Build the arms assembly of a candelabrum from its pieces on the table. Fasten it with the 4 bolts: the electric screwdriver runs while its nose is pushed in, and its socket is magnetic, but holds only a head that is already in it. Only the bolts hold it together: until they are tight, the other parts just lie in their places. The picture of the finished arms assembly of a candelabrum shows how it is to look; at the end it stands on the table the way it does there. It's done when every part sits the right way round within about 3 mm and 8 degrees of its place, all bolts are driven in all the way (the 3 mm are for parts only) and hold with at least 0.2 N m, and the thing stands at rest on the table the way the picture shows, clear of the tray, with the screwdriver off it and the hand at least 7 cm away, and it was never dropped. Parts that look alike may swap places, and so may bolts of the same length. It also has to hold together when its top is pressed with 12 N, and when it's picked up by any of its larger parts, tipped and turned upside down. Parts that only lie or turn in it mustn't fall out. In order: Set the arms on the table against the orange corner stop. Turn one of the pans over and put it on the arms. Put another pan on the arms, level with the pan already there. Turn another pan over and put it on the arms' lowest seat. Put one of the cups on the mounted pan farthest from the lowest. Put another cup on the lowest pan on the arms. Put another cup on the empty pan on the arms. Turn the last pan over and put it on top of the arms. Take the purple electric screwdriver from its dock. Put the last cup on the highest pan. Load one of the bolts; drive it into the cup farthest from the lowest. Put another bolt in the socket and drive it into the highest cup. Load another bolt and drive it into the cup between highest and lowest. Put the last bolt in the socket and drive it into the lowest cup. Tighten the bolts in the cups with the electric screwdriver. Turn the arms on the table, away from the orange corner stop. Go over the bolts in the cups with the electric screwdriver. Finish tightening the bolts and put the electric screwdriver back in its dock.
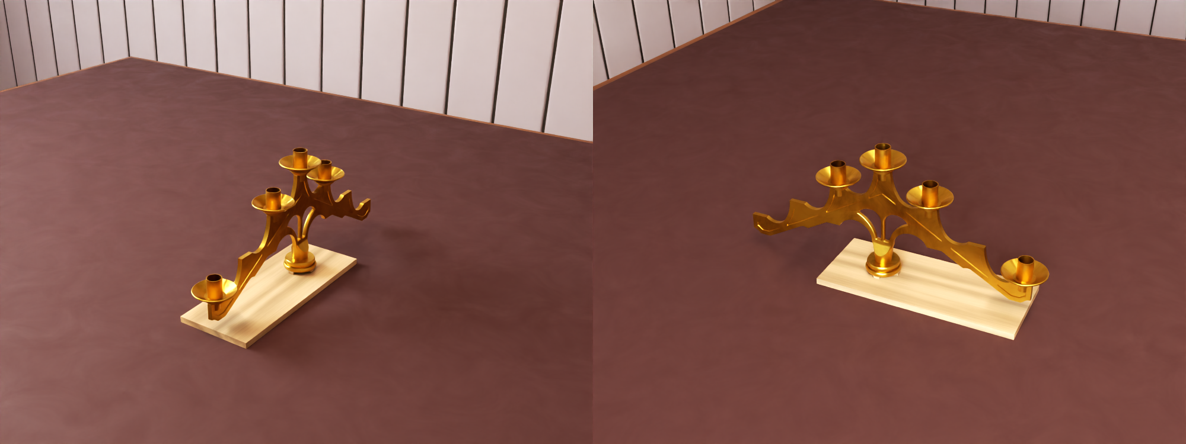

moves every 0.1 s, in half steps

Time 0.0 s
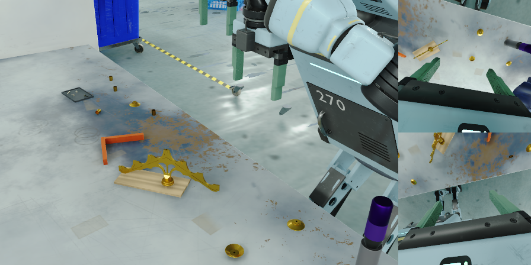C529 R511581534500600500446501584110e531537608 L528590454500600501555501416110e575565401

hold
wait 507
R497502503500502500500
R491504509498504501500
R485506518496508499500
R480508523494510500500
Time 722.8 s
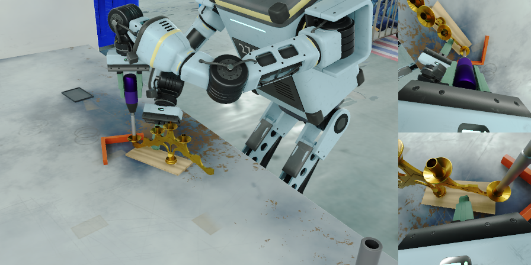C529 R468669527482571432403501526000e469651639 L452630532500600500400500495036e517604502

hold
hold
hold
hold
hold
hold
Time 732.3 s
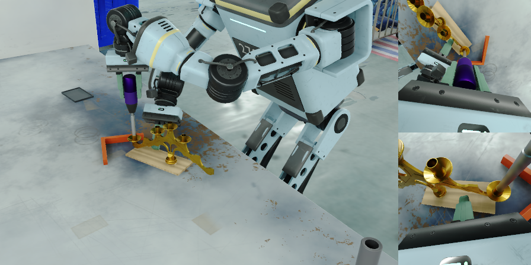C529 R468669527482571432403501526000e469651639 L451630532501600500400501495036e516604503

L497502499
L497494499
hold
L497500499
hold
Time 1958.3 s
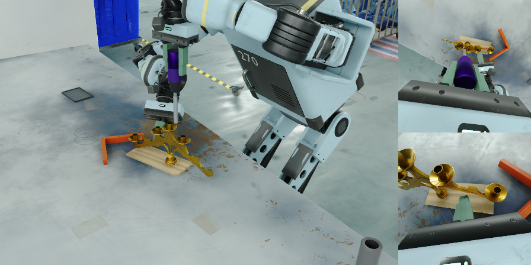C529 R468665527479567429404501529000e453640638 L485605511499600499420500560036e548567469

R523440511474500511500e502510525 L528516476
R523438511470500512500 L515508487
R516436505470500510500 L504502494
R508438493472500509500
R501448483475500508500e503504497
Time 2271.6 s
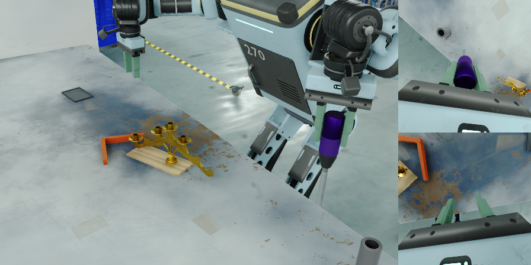C529 R445634588500600500446501584050e450596665 L561604421499600500407500538036e626581451

L578494423498490501500
L575494427498490501500
L567498435498490501500
L551500451500492500500
L531502466499494498500
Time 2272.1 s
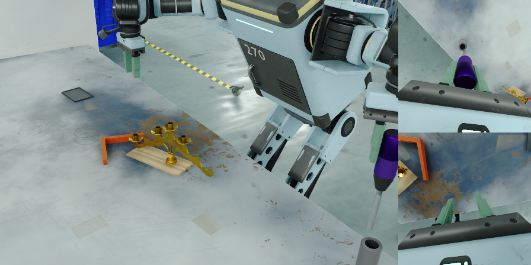C529 R445634588500600500446500584050e450596665 L579604405499600499405499530036e632582454

L513500483
L503498495
hold
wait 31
L500498500
L500502500
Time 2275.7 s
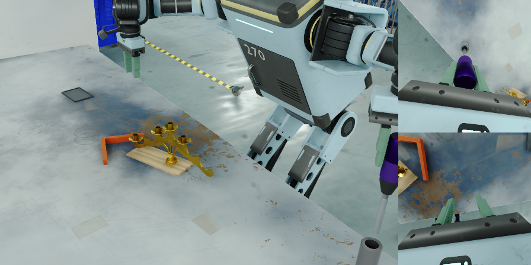C529 R445634588500600500446500584050e450596665 L580604403499600499404500529036e632582454

L499510503
L499526504
L500544506
L500562506501500502500
L500574506
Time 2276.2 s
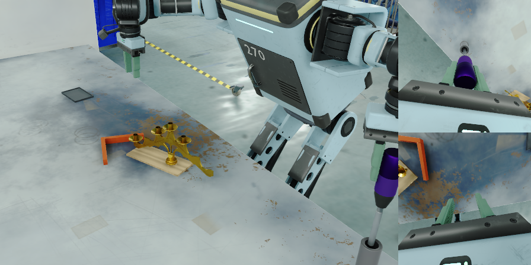C529 R445634588500600500446500584050e450596665 L580614404499600499404499529036e636584455

L501578504
L500578500
L498566501
L496550501
L498532501
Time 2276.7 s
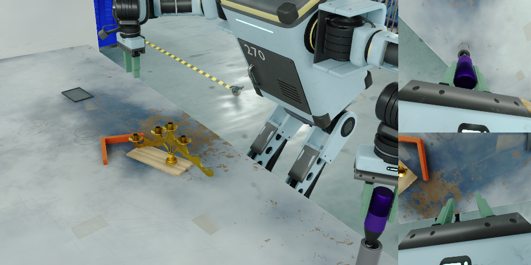C529 R445634588500600500446500584050e450596665 L579634405499600499404499529036e639585457

L503522501
L503520501
L503522501
hold
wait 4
L503526501502500499526
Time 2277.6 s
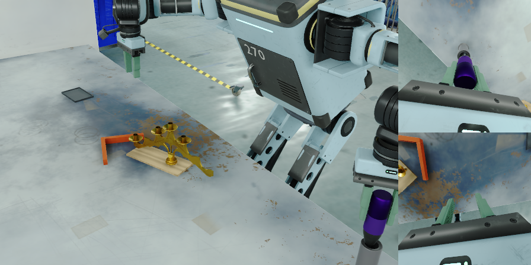C529 R445635589500600499446501584050e450596665 L579635405498600498404499529036e639585458

hold
hold
L500500500500500500500
hold
hold
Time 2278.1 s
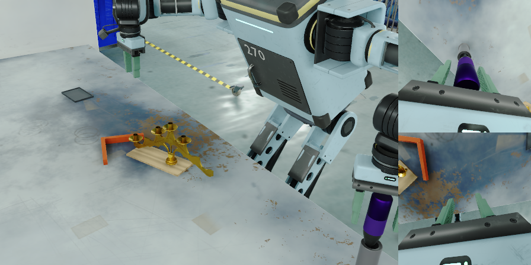C529 R445634589500600500446500584050e450596665 L580638405499600498404499529062e640585458

L500494500
L500486500
L500470500
L497446499
L496430499
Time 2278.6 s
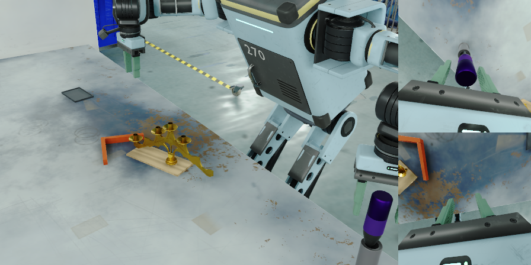C529 R445634588500600500446500584050e450596665 L579631405498600498404499529062e639584458

L497426497
L501436496
L501456497
L502478499
L500492500
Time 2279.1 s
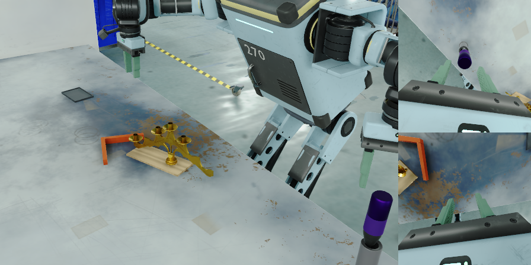C529 R445634588500600500446500584050e450596665 L579616404498600498404499529062e636584456

hold
hold
hold
hold
hold
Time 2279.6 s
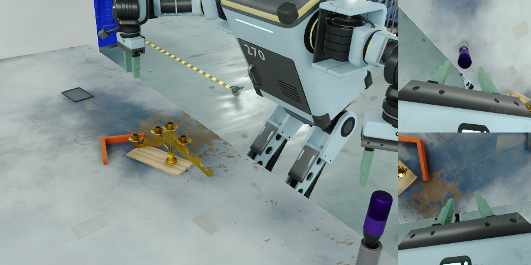C529 R445634588500600500446500584050e450596665 L579616404499600498404499529062e636584456

hold
hold
hold
hold
hold
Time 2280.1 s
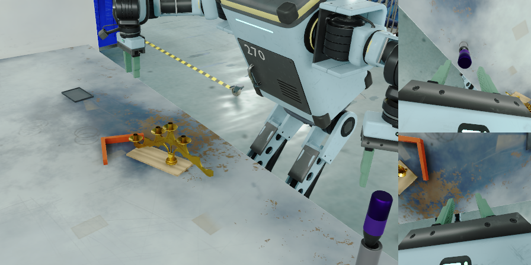C529 R445634588500600500446500584050e450596665 L579616404499600498404499529062e636584456

done
